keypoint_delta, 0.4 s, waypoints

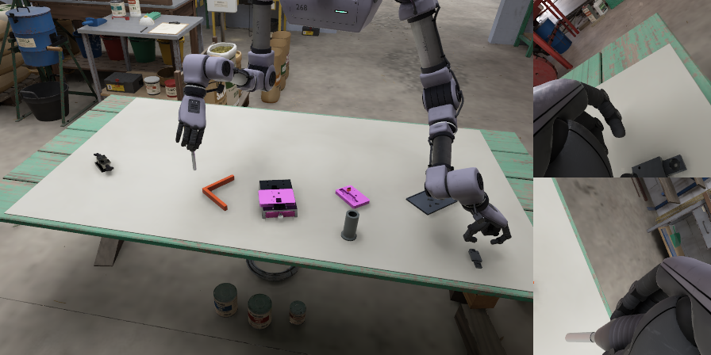R -220 595 1023, -32 95 6, 23 14 -96, 25, tips 15 26 124, 22 67 126, 5 66 125, -12 59 122, -31 61 109. L 614 765 778, -1 100 1, -100 -1 -4, 22, tips 15 -21 108, 23 -72 109, 5 -43 74, -11 -40 66, -27 -38 59. Base. Camera 827, 1 58 82, 100 -1 0

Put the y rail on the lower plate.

R500499500503502486497498513t506539483i498476491m499487494r500500500l499501500 L500566500496501498505500498t500500500i500500500m500500500r500500500l500500500 B500500500
